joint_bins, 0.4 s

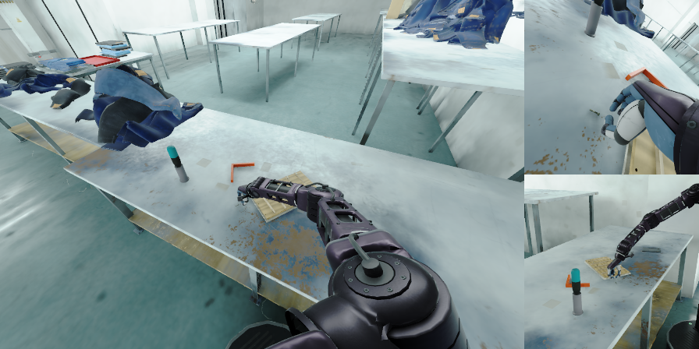R joints 45 40 -67 59 55 -28 35, 591 -251 21, 2 22 -97, 99 -10 0, 2, tips 15 28 91, 15 50 92, 5 36 63, -8 34 55, -18 33 50. Torso joints 730. Base. Head -34 44. Camera 119 -48 694, 59 -40 -70, -56 -83 0

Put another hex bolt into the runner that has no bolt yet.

128 127 128 126 129 129 127 7 128 128 128 128 128 128 128 128 128 128 128 128 128 128 128 128 128 128 128 128 128
